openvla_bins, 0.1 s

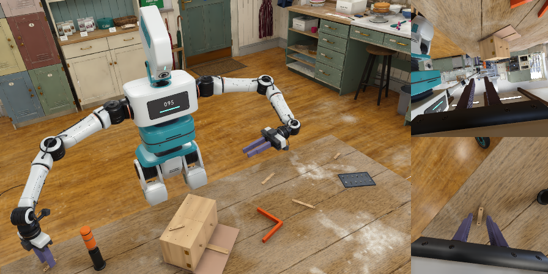R -634 499 1280, 8 84 54, 88 20 -43, 41. L 191 69 1441, -86 44 -23, 44 46 -77, 28. Base. Camera 1854, -8 -83 -55

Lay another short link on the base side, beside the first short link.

128 129 129 128 128 128 64 128 128 128 128 128 128 56 128 128 128
